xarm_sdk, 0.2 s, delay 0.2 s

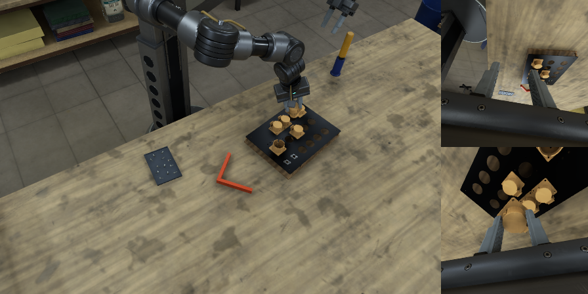R 597 -81 177, 14 26 -95, -69 -66 -29, 36. L 526 313 265, -10 -47 -88, 93 -35 8, 47. Base. Camera 863 -928 1047, -34 50 -80, 81 59 3
right.set_servo_cartesian([597.5, -80.7, 177.5, -163.3, 5.2, -44.9])
right.set_gripper_position(278)
left.set_servo_cartesian([526.4, 313.3, 264.7, 175.0, 28.1, 66.9])
left.set_gripper_position(364)
base.move(0.0, 0.0, 0.0)

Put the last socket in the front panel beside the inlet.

right.set_servo_cartesian([620.8, -106.1, 140.4, -175.0, -4.9, -48.0])
right.set_gripper_position(204)
left.set_servo_cartesian([540.6, 353.1, 265.1, 177.9, 10.9, 62.9])
